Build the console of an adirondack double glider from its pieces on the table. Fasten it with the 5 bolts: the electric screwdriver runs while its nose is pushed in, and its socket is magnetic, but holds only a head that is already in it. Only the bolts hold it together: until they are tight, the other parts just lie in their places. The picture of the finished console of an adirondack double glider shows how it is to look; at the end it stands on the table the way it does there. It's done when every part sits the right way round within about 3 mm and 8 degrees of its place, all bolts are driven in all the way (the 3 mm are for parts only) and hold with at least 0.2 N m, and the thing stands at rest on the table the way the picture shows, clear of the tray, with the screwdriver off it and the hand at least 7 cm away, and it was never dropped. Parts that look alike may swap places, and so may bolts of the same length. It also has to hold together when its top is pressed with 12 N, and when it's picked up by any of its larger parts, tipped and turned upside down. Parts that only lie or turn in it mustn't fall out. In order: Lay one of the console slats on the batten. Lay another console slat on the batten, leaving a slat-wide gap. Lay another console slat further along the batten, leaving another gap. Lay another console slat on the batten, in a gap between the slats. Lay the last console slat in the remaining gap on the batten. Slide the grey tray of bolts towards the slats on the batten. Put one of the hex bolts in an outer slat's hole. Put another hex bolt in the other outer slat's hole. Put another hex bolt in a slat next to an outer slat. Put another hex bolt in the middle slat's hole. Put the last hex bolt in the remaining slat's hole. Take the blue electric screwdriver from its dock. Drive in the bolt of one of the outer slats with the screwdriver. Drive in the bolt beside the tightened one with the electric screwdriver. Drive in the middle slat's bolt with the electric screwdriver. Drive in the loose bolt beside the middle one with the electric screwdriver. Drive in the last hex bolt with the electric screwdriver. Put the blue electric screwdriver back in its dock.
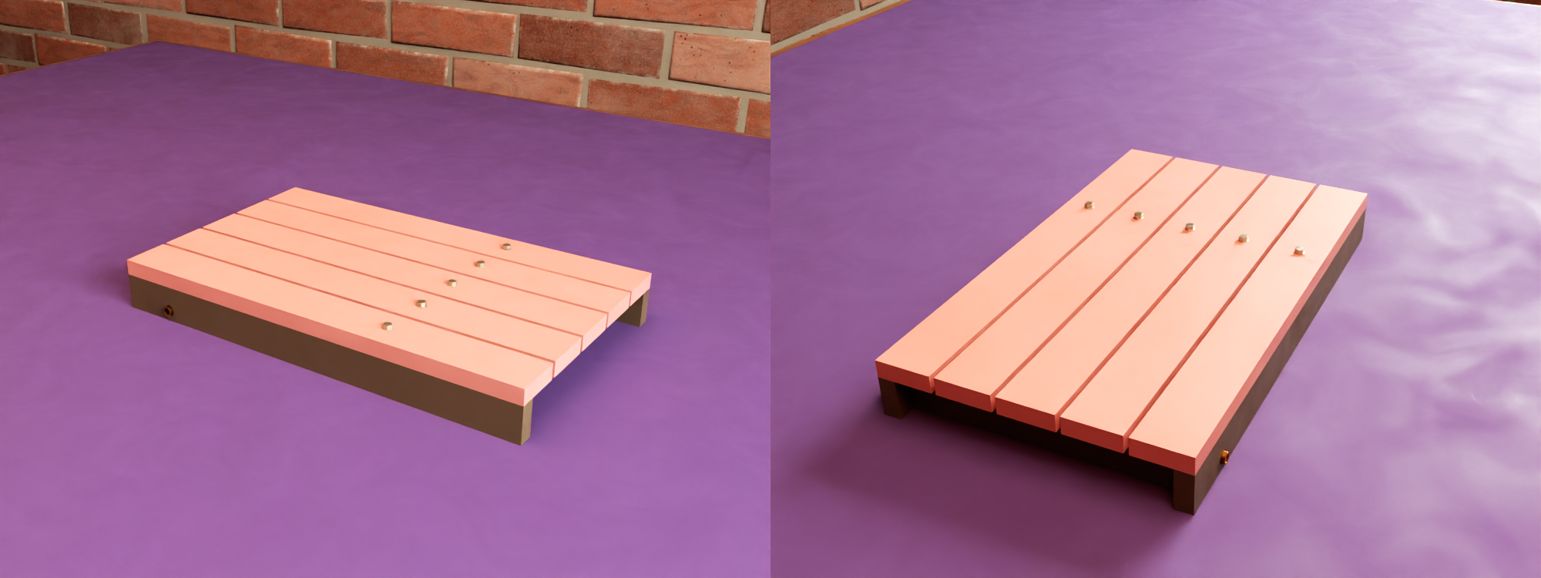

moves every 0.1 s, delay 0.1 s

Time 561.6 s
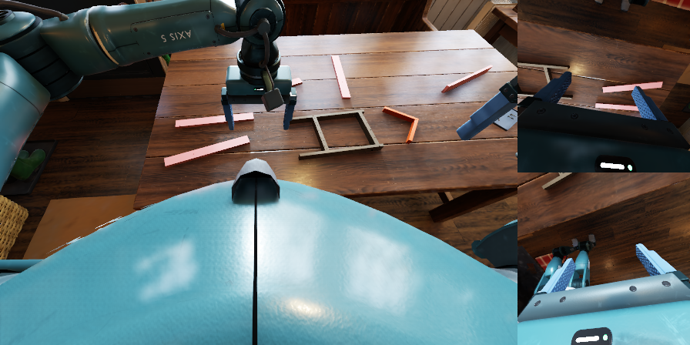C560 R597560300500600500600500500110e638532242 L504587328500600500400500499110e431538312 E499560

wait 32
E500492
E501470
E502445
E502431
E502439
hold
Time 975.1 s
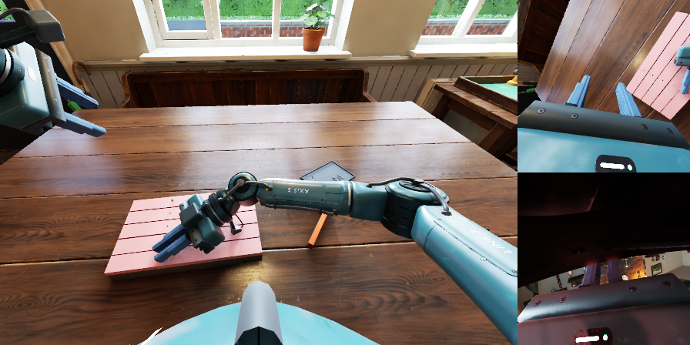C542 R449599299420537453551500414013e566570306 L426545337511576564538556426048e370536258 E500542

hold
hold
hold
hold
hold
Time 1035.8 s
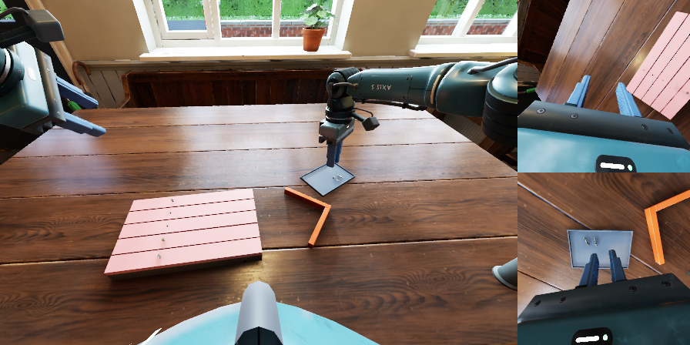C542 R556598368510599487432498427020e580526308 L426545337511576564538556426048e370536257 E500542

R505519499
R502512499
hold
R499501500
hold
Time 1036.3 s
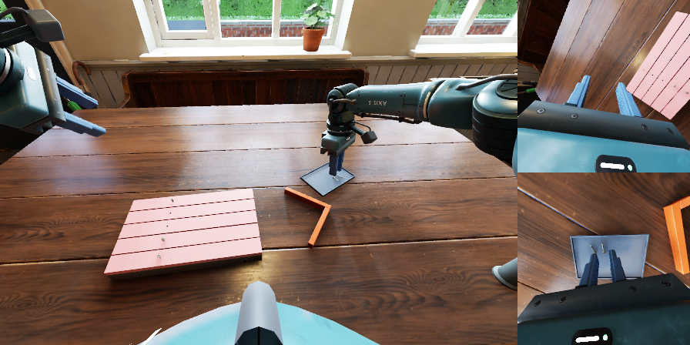C542 R558604368512599487431499428020e581529309 L426545337511576564538556426048e370536257 E500542

hold
hold
hold
hold
hold
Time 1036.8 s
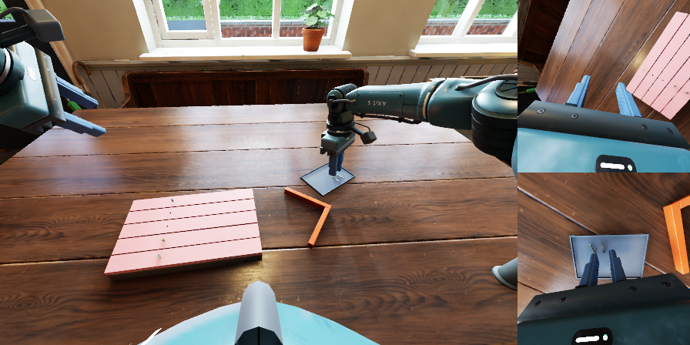C542 R558605368511599487431499428020e580529309 L426545337511576564538556426048e370536257 E500542

hold
hold
hold
hold
hold
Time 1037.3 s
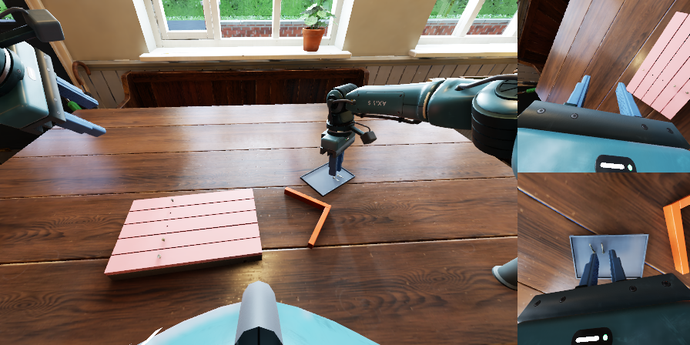C542 R558605368511599487431499428020e580529309 L426545337511576564538556426048e370536257 E500542

hold
hold
hold
hold
hold
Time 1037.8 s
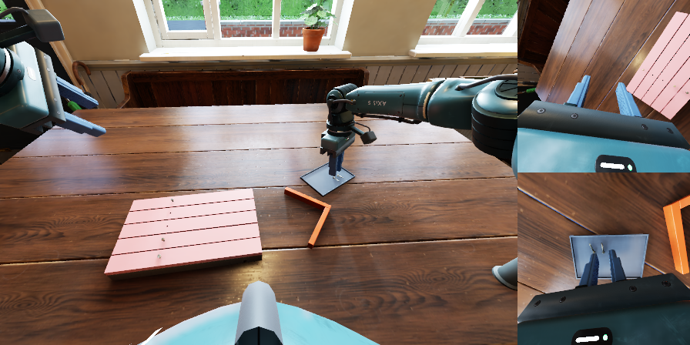C542 R558605368511599487431499428020e580529309 L426545337511576564538556426048e370536257 E500542

hold
hold
hold
hold
hold
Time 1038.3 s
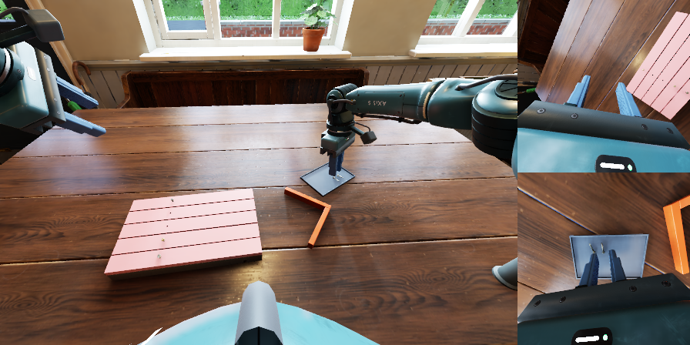C542 R558605368511599487431499428020e580529309 L426545337511576564538556426048e370536257 E500542

hold
hold
hold
hold
hold
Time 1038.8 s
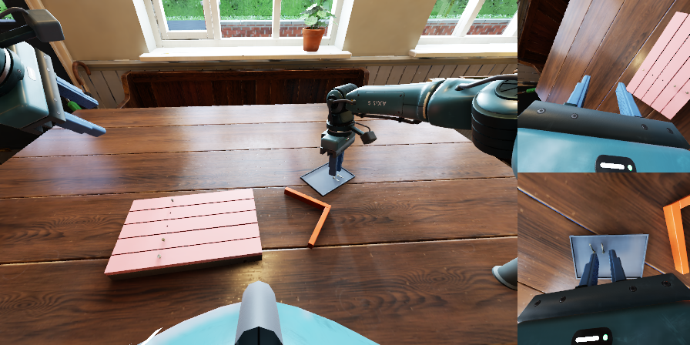C542 R558605368511599487431499428020e580529309 L426545337511576564538556426048e370536257 E500542

hold
hold
hold
hold
hold
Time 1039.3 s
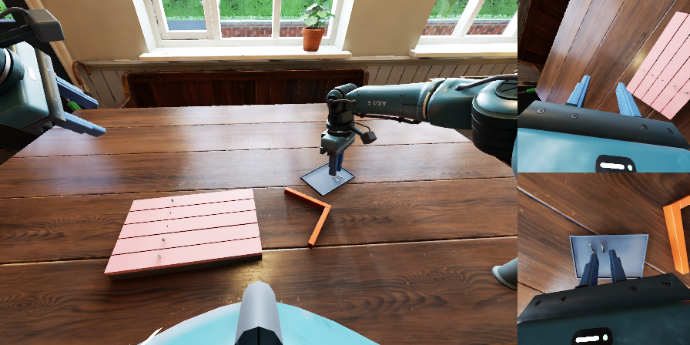C542 R558605368511599487431499428020e580529309 L426545337511576564538556426048e370536257 E500542

hold
hold
hold
hold
hold
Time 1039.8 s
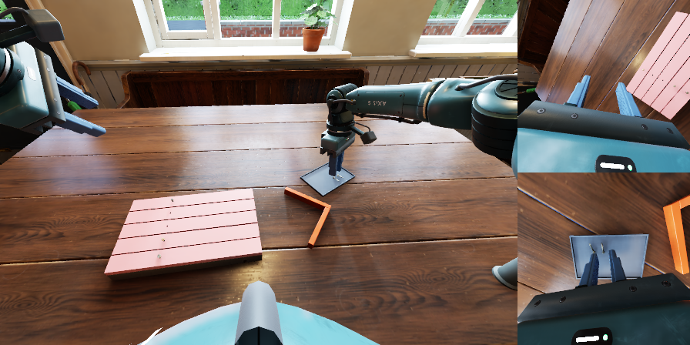C542 R558605368511599487431499428020e580529309 L426545337511576564538556426048e370536257 E500542

hold
hold
hold
hold
hold
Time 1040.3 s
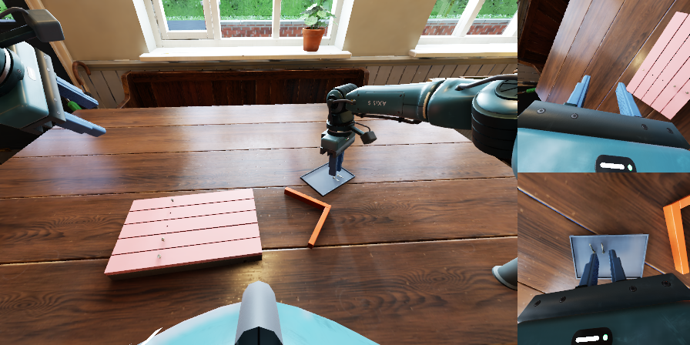C542 R558605368511599487431499428020e580529309 L426545337511576564538556426048e370536257 E500542

hold
hold
hold
hold
hold
